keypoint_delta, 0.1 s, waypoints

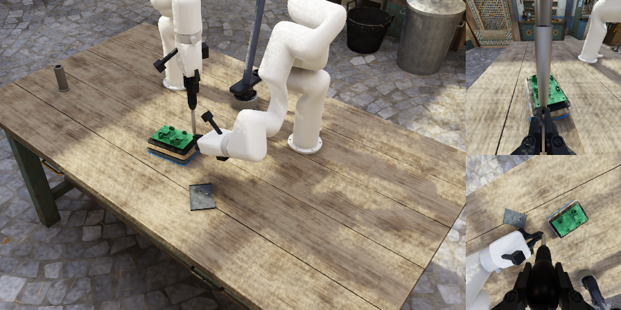R -128 776 1236, 0 100 0, -43 0 90, 34. L -110 984 1219, -67 38 64, 69 0 72, 3. Camera 1878, 0 65 76, 100 0 0

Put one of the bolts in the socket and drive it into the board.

R500499500490500521510500478 L500492500497500497503500503
